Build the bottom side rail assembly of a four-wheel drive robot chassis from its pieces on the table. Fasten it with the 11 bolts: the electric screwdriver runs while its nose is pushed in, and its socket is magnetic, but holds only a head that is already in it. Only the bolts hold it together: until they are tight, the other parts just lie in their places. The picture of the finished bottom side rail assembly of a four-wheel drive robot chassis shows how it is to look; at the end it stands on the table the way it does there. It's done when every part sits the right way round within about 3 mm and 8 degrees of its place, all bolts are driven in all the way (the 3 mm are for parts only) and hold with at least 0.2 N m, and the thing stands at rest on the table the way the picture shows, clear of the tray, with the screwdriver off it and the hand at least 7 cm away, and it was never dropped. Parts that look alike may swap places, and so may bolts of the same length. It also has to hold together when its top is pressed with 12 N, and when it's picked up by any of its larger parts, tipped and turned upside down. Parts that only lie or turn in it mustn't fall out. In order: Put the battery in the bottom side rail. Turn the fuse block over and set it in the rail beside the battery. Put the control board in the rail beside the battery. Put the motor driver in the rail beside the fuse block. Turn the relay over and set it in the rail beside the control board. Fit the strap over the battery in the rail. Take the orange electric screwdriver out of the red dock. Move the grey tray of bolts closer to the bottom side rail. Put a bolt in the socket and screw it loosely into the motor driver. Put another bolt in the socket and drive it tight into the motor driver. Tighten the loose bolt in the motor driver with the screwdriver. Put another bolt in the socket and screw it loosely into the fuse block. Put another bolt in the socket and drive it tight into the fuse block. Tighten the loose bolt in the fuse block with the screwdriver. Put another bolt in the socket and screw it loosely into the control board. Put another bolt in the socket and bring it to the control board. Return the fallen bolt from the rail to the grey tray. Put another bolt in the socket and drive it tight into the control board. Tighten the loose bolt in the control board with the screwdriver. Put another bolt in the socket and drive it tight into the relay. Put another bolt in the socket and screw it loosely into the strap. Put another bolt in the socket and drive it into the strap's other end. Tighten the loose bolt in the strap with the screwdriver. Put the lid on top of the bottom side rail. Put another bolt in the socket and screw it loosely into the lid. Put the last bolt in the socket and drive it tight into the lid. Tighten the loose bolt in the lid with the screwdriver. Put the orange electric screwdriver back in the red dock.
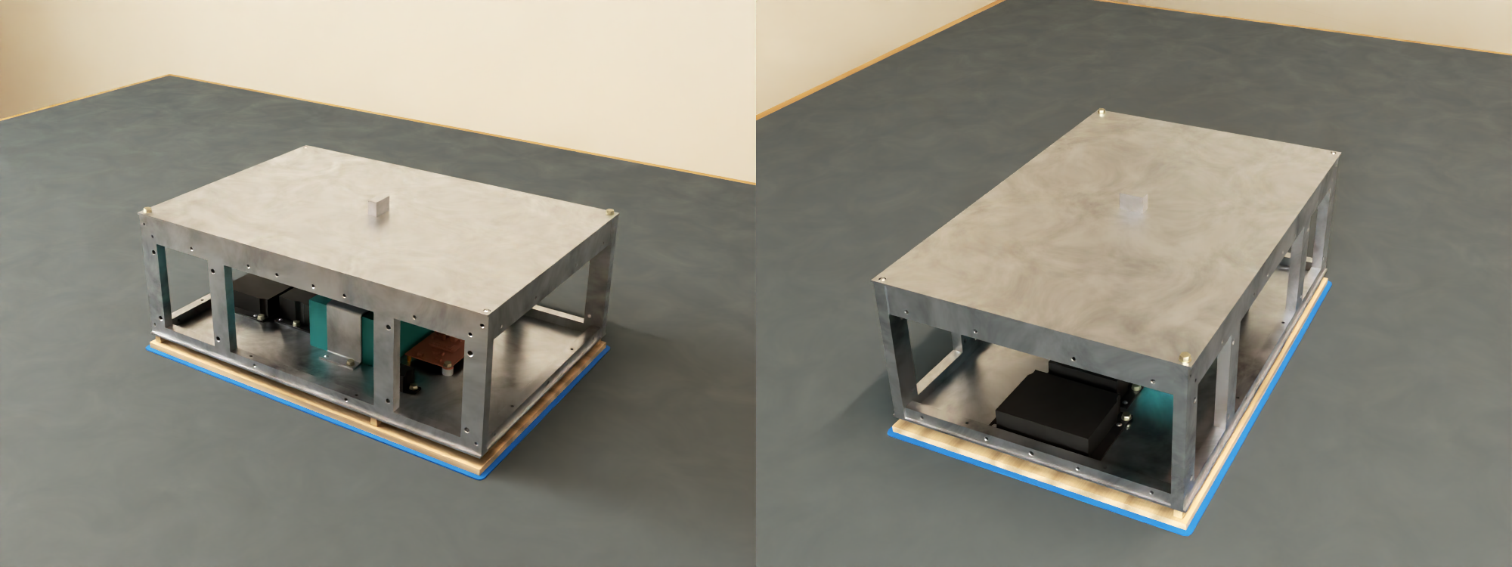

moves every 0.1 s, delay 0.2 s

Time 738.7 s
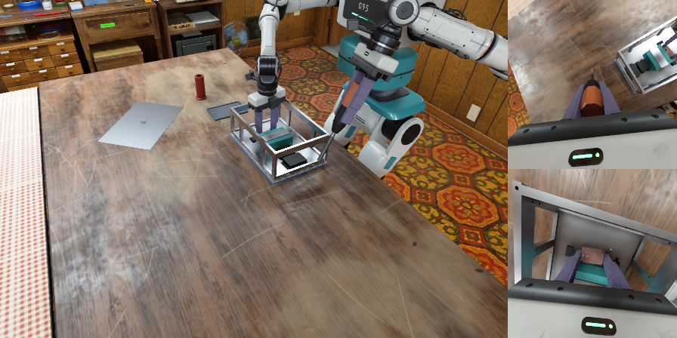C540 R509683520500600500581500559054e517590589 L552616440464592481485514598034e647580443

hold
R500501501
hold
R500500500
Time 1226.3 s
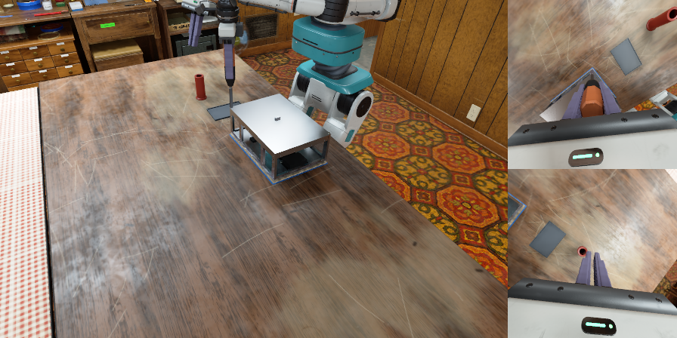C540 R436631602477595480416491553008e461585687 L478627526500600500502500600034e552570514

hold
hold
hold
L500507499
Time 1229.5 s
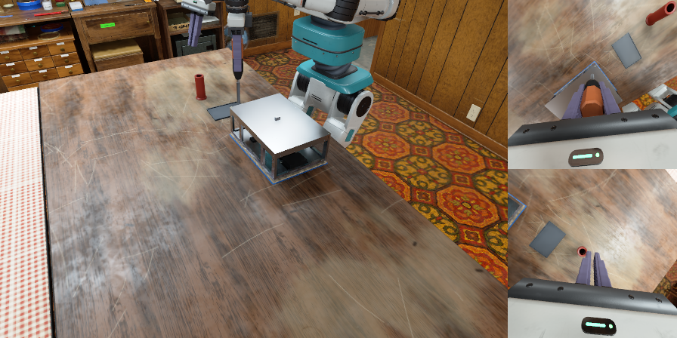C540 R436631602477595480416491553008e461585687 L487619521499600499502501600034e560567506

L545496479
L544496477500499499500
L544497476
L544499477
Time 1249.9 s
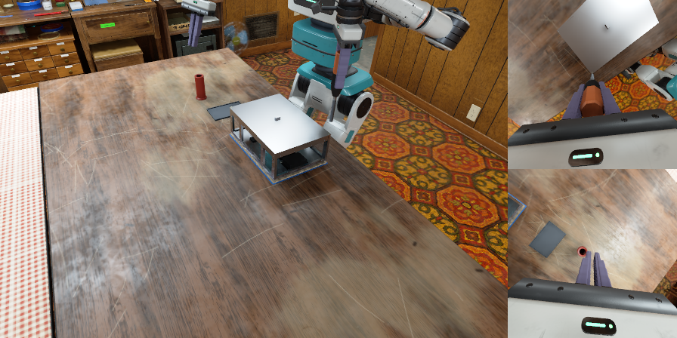C540 R436631602477595481416491553008e461586687 L558615485500600499502501600034e627579490

R498500516500503500500 L485499504500503500500 B500500471
R498500524500505500500 L477498506500505499500 B500500458
R499500528500505500500 L475498507500506499500 B500500448
R500501527500505500500 L476498508499505500500 B500500439
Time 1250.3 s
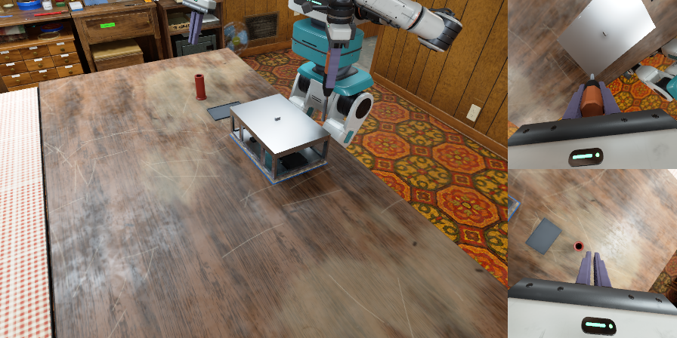C540 R435631611476595482420490559008e465586695 L549615487500600500508500600034e618579488

R502501523500505500500 L480499508499504501500 B500500432
R503500519500504500500 L484499508500504501500 B500500427
R503499515500503500500 L488498507 B500500425
R503500509 L493498505500502500500 B500500425
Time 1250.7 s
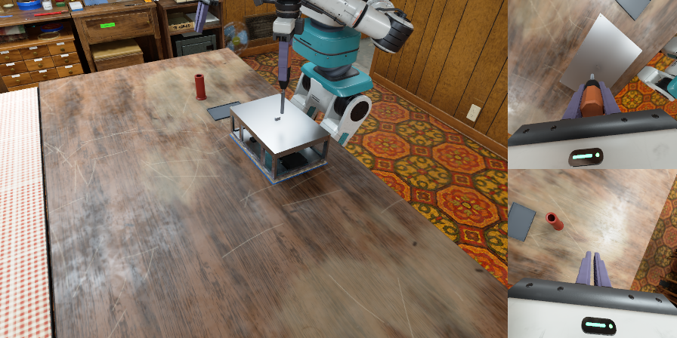C540 R437631649472595489437490577008e487585723 L516615499501600499533500594034e583578484

B500500428
R499500498 L502499499500500501500 B500500433
R497499493500499500500 L506499495500498501500 B500500441
R494499488500497500500 L509499491500497500500 B500500450
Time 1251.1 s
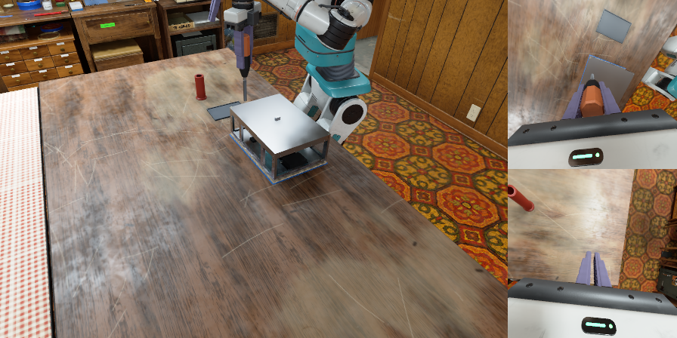C540 R451631687470595497461490592008e522585746 L485615522501600499558500581034e543577490

R491499484500496500500 L512499487500496500500 B500500461
R489500481500496500500 L514499484500496500500 B500500473
R487500478501495500500 L517499481501495500500 B500500486
R486500476501494500500 L518499480501495500500
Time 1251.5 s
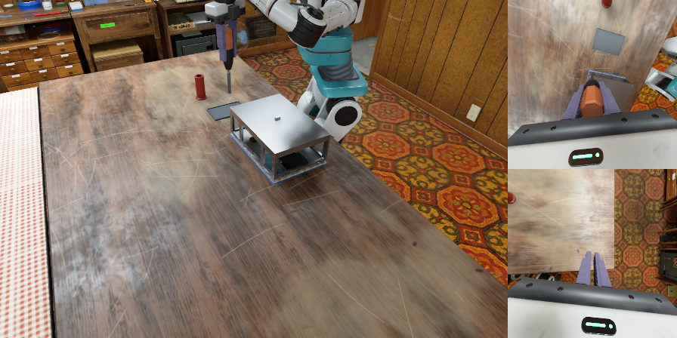C540 R458631700469595500470491595008e531586750 L476615532500600499565501576034e533578493

R487500478500495500500 L516499482500495500500
R492500485500497500500 L511498489
R496500493 L506498495500498499500
hold
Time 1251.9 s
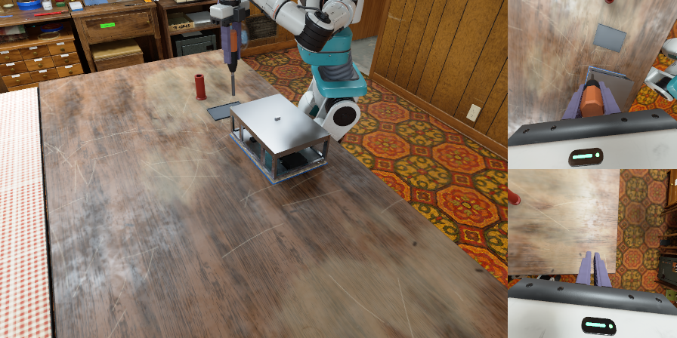C540 R454631693470595499465490593008e525586746 L481615526500600500562500579034e539579489

hold
hold
hold
R500500500
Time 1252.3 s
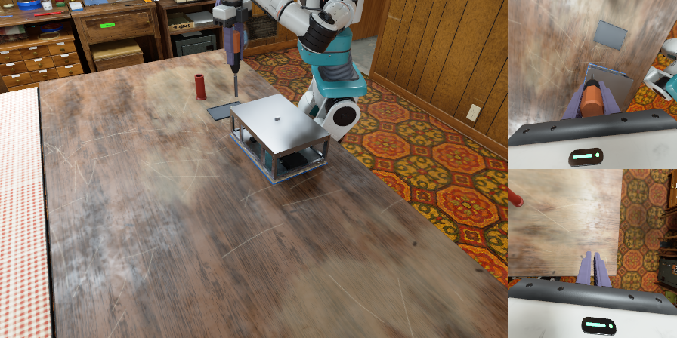C540 R453631691470595498464490593008e523587745 L482615525501600500560500580034e540579488

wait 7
L500499501
L497500506
L494501512e492495504
L488502521e486489507
L483502530500499500500e479487512
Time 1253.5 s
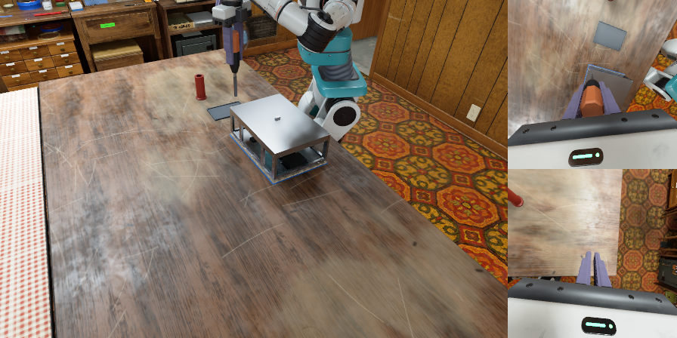C540 R453631691470595498464490593008e523587745 L481615526501600500560500580034e539579489

L478504537e474485517
L475504540500499501500
L475502541500499501500e469490523
L476503541
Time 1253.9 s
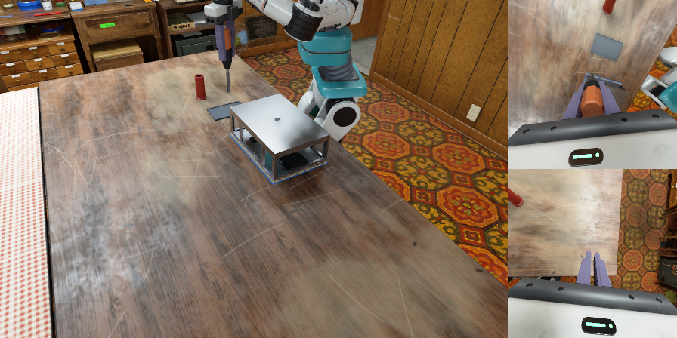C540 R453631691470595498464490593008e523587745 L472617542501600500559500581034e527573497

L476504542500499501500
L476505543
L477506542500499501500
L478506542
